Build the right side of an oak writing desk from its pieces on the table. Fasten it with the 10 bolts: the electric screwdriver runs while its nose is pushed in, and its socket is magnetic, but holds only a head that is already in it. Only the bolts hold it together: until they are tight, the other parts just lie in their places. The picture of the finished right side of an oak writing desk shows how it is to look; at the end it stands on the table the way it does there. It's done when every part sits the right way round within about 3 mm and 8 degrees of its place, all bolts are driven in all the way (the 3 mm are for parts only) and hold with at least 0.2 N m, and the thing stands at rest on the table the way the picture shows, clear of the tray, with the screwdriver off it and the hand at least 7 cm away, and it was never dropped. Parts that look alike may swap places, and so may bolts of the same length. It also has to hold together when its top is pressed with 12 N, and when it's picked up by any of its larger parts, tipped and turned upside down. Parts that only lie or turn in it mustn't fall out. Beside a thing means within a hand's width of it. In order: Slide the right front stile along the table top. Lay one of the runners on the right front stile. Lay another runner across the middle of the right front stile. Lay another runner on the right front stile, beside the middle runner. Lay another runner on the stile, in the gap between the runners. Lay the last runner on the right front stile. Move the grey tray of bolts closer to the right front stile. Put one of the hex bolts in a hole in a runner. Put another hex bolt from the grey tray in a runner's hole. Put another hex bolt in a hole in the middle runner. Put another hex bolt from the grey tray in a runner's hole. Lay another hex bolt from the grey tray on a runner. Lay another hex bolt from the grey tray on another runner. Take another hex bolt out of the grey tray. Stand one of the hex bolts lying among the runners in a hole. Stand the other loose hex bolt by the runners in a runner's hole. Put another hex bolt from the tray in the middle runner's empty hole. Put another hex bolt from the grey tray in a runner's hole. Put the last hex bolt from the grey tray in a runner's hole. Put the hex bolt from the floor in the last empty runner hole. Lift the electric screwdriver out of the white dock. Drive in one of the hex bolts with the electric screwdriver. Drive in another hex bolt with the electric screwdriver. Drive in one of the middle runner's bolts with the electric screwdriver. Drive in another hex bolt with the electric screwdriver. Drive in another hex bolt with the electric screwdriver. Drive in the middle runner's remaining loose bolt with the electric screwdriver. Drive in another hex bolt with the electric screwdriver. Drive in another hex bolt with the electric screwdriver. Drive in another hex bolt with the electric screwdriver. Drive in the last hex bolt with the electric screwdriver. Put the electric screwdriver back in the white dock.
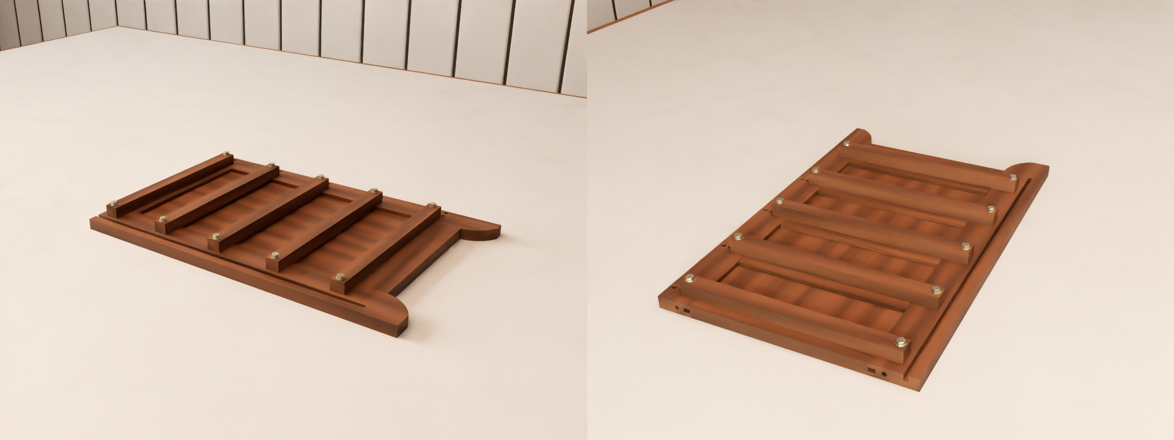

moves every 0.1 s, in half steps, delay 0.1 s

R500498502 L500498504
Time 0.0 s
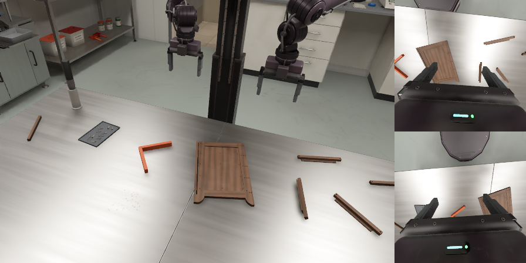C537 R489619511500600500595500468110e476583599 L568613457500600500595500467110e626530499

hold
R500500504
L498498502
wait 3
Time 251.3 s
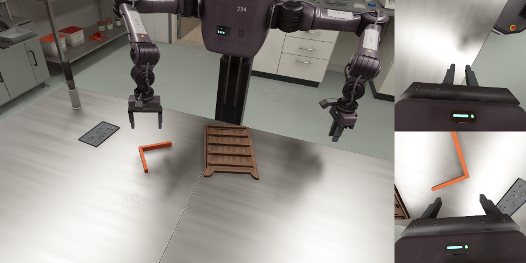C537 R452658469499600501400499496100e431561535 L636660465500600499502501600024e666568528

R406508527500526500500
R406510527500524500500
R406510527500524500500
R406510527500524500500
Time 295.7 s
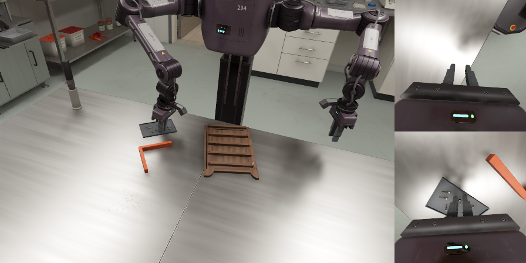C537 R466678490486599507453500412007e435567530 L636660465500600499502501600024e666568528

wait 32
R500500502
R500496502
R502488500498500498500
R510478499497502496500
R521474497493502493500
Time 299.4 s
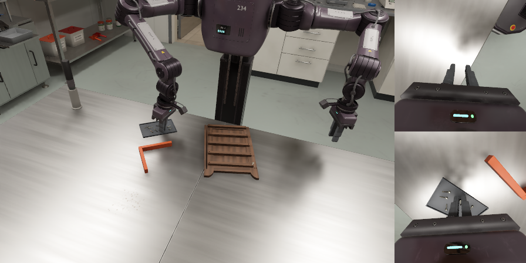C537 R467676490487599506453500412006e434566531 L636660465500600499502501600024e666568528

R538474489488504486500
R557474481480506479500
R578480475473508472500
R592486473470510466500
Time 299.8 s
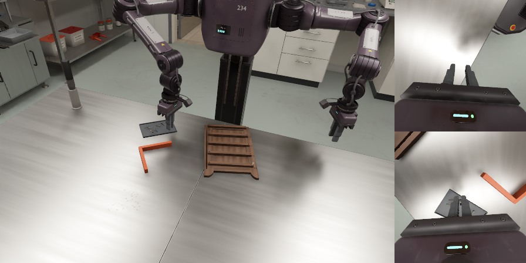C537 R477671486499600495449495414006e431565534 L636660465500600499502501600024e666568528

R596488472468510464500
R598490470468510464500e486530518
R601490468468510462500 Le499500496
R601488464469510460500e497546510
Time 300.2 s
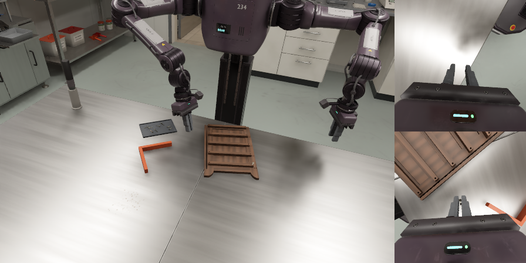C537 R502668478527591468440490421006e427573539 L636660465500600499502501600024e666567528

R599486468469510460500
R598480470469510460500
R600482474469508458500
R598482474471506458500
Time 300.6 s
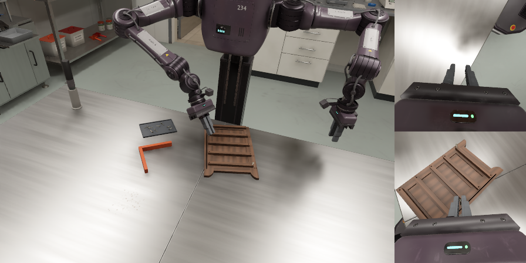C537 R521666472546573450432492427006e427581540 L636660465500600499502501600024e666567528

R592486475472506462500e534564488
R579492480476504467500
R560498485481504473500
R541502491486502480500
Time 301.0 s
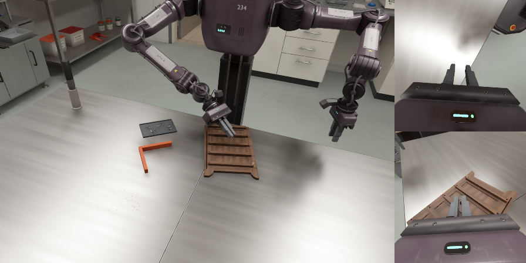C537 R540663467560548437428498430006e434595539 L636660465500600499502501600024e666567528

R521504497
R508506501497500496500
hold
hold
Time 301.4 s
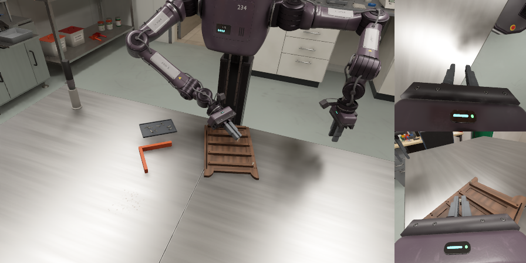C537 R545665465563541434428500431006e438601538 L636660465500600499502501600024e666567528

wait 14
R500498500
R502500496
R507500489
R517502480
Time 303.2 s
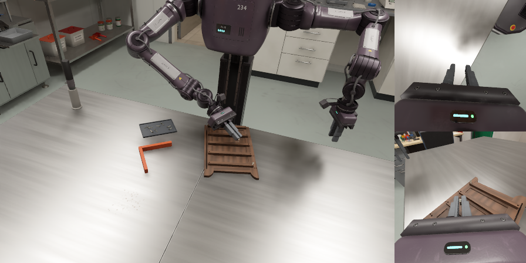C537 R545665464563541434428500431006e439602537 L636660465500600499502501600024e666567528

R526502473
R532504468
R534506466
R530506469
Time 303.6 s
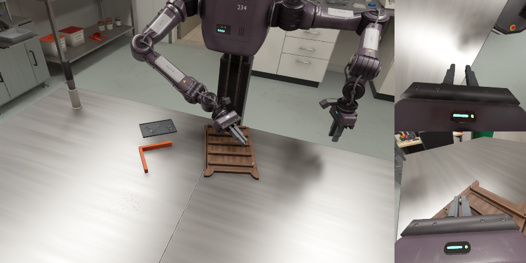C537 R550666459563541434428500431006e444603533 L636660465500600499502501600024e666567528

R523506477
R514506486
R507506493
R502508498
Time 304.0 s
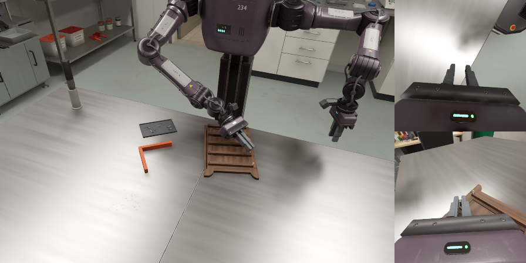C537 R556668453563541434428500431006e451605530 L636660465500600499502501600024e666567528

R500506502
R500506504
R500506504
R500506504
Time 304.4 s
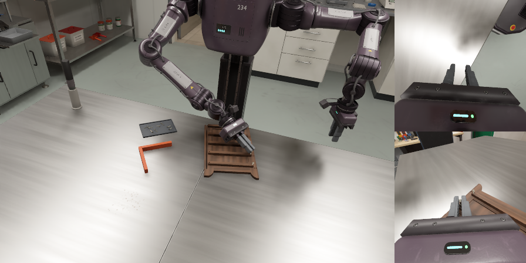C537 R556669452563540434428500431006e452606530 L636660465500600499502501600024e666567528

R500508502
R500508502502500502500
hold
hold
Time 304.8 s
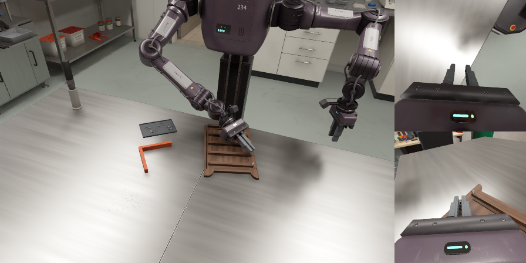C537 R557669452563540434428500431006e452607530 L636660465500600499502501600024e666567528

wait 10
R498506504
R498502504
R498500504
R498498504
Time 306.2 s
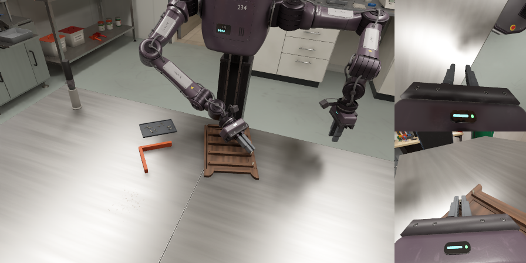C537 R557669452563540434428499431006e452606530 L636660465500600499502501600024e666567528

hold
R498498504
R500500504
R500502504
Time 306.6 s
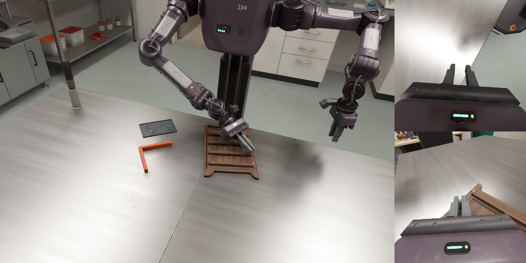C537 R556669452563541434428499431006e452606530 L636660465500600499502501600024e666567528

R500504502
R500506502
R500508502
hold
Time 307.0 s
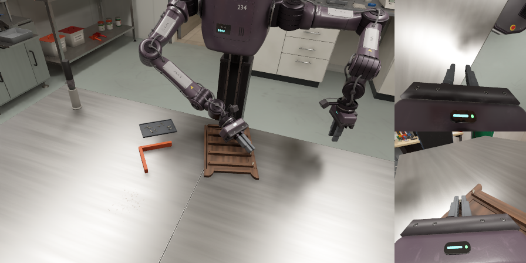C537 R556669452563540434428499431006e452606530 L636660465500600499502501600024e666567528

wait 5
R498508502
hold
hold
hold
hold
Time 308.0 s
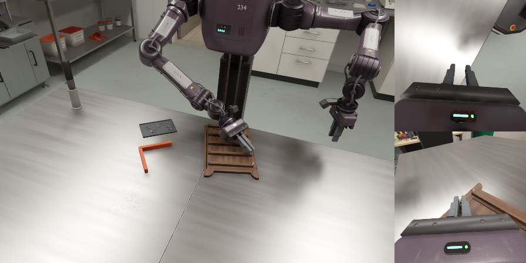C537 R556670452563541434428499431006e452607530 L636660465500600499502501600024e666567528

hold
R500496504
hold
hold
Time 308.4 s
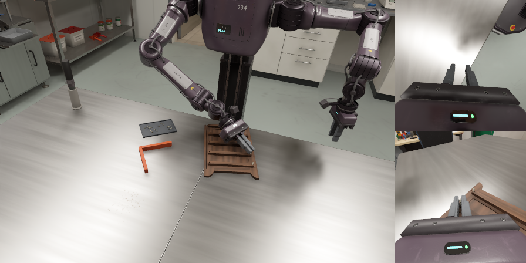C537 R556670452563541434428499431006e452607530 L636660465500600499502501600024e666567528

R498500502500500500515
R498500502500500500510
hold
hold
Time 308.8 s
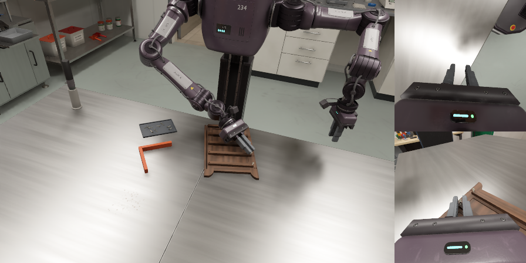C537 R556670452563541434428500431017e452607530 L636660465500600499502501600024e666567528

hold
R500498502
hold
hold
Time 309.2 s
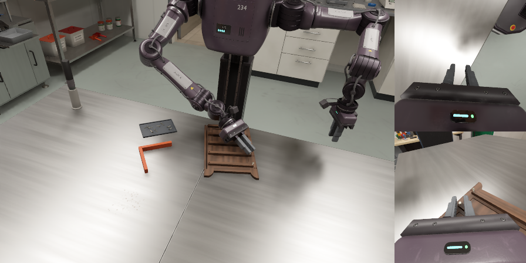C537 R556670452563541434428500431016e452607530 L636660465500600499502501600024e666567528

hold
hold
hold
hold
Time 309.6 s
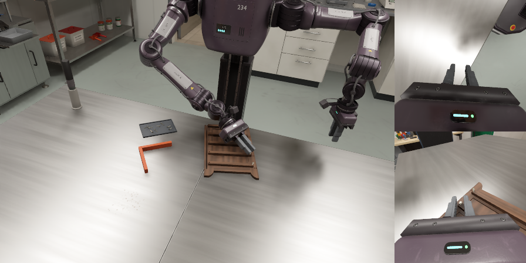C537 R556670452563541434428500431016e452607530 L636660465500600499502501600024e666567528

hold
hold
hold
hold
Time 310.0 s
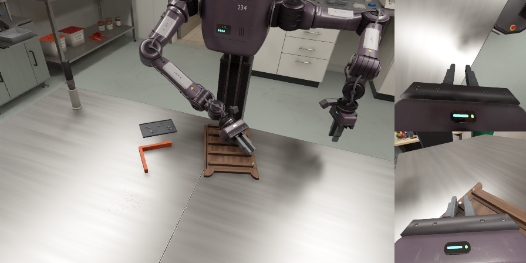C537 R556670452563541434428500431016e452607530 L636660465500600499502501600024e666567528

hold
hold
hold
R498496504
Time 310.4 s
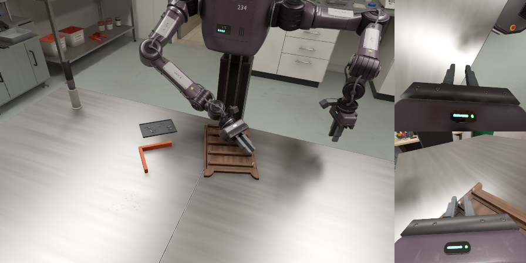C537 R556670452563541434428500431016e452607530 L636660465500600499502501600024e666567528

R497492506
R495486507
R491476511
R484468514500500502495
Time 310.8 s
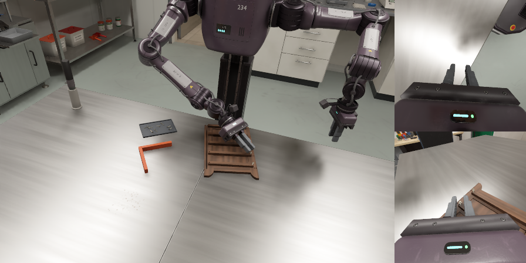C537 R556668453563541434428499431016e451606530 L636660465500600499502501600024e666567528

R472466517503500506500
R457470523507498511500e459456503
R442482529510496519505
R429496536515496526500
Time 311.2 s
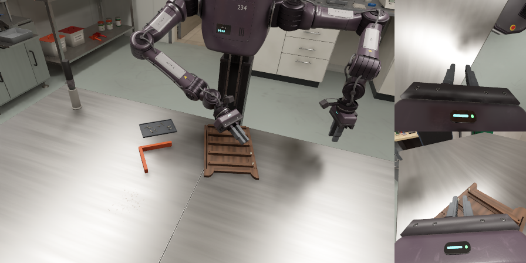C537 R548662457560548436428497430011e444599531 L636660465500600499502501600024e666567528

R416506540518494532500
R408512545520492535500
R406516547520492535500
R406516547522492535500
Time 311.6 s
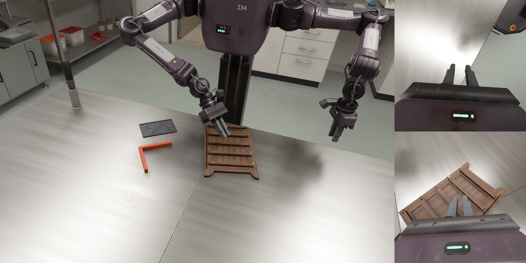C537 R529663466549569446433490426011e433587535 L636660465500600499502501600024e666567528

R404516546522490535500
R402514544522490535500e485448506
R400514546524490535500
R397512548524490535500
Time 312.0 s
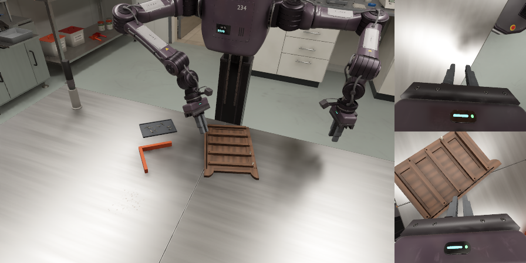C537 R508666476532586461442485420011e428576539 L636660465500600499502501600024e666567528

R397510550524490533500
R399508550526490531500
R399510552526488531500
R399510550526488531500e505472493
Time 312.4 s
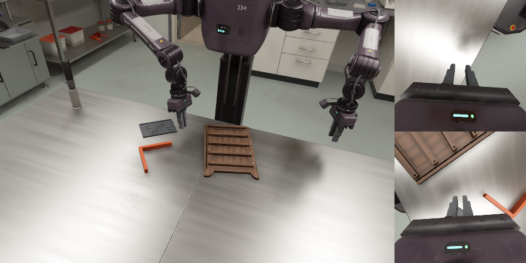C537 R486668486512597480452488413011e425569541 L636660465500600499502501600024e666567528

R401510548528488532500 Le499504496
R410508543527488530500
R425508539523490525500e512486485
R440504529518494518500
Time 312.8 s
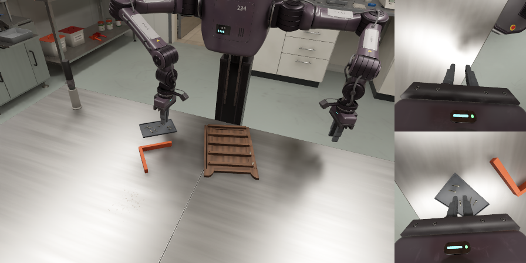C537 R466670496491600499462496408011e426564541 L636660465500600499502501600024e666568528

R459502521513496512500
R476500513507498507500
R489500507
hold
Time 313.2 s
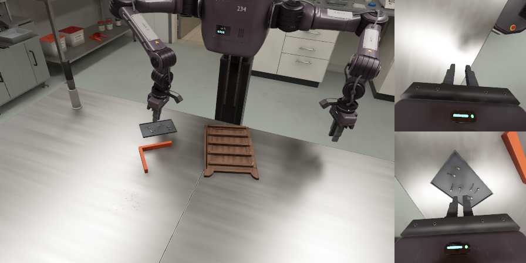C537 R458671499483598507464500407011e427562539 L636660465500600499502501600024e666568528

hold
hold
hold
hold
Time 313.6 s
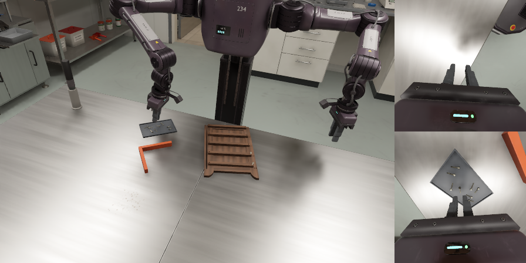C537 R458671499483598507464500407011e427562539 L636660465500600499502501600024e666568528

hold
hold
hold
hold
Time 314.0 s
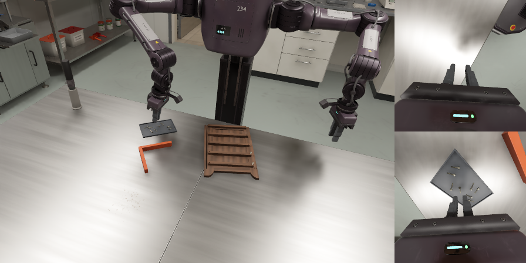C537 R458671499483598507464500407011e427562539 L636660465500600499502501600024e666568528

hold
hold
hold
hold
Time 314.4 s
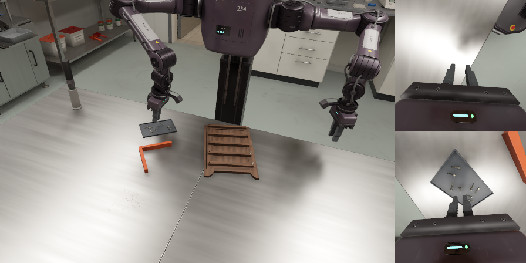C537 R458671499483598507464500407011e427562539 L636660465500600499502501600024e666568528

hold
hold
hold
hold
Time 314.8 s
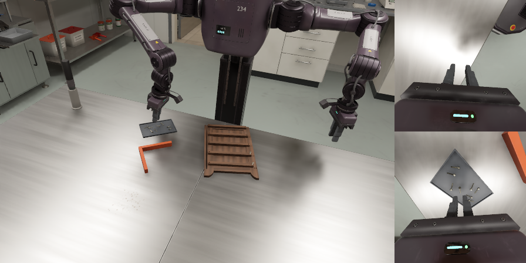C537 R458671499483598507464500407011e427562539 L636660465500600499502501600024e666568528

hold
hold
hold
hold
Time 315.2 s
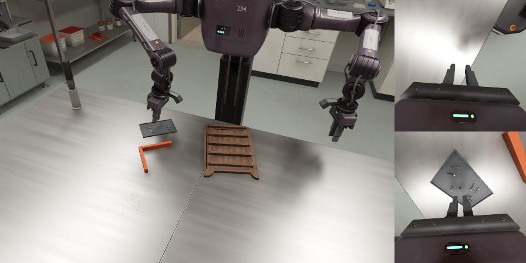C537 R458671499483598507464500407011e427562539 L636660465500600499502501600024e666568528

hold
R500502502
R506506501
R512514498
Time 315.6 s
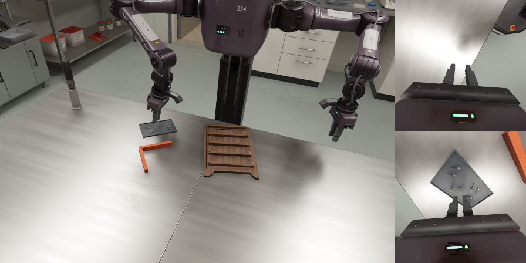C537 R459671499483598507464500407011e427563539 L636660465500600499502501600024e666568528

R517522494
R517526494
R510522497498500500500
R504516500
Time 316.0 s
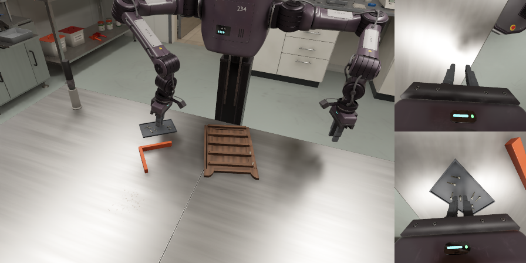C537 R462676498483598507464500407011e430565535 L636660465500600499502501600024e666568528

R500510502
hold
hold
R500500502500500500489
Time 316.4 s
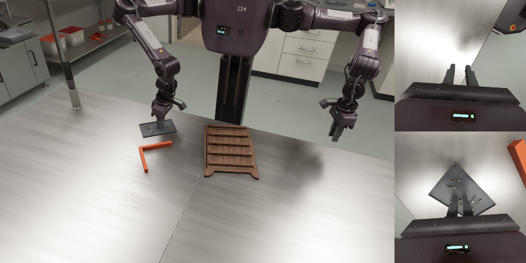C537 R462678498483598506464500407011e430567535 L636660465500600499502501600024e666568528

hold
hold
hold
hold
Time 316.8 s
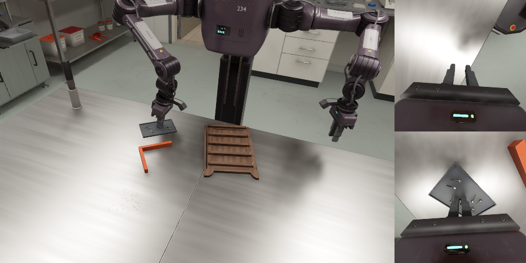C537 R463678498483598506464500407006e430567535 L636660465500600499502501600024e666568528

hold
hold
hold
hold
